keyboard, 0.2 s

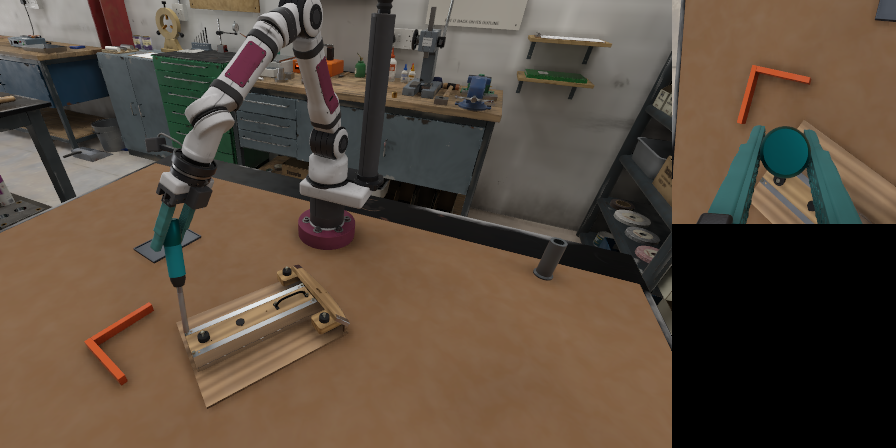R -292 382 504, -42 90 -12, 40 31 86, 34. Camera 599, 2 55 83, 100 -4 0

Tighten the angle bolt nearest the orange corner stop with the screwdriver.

> x9
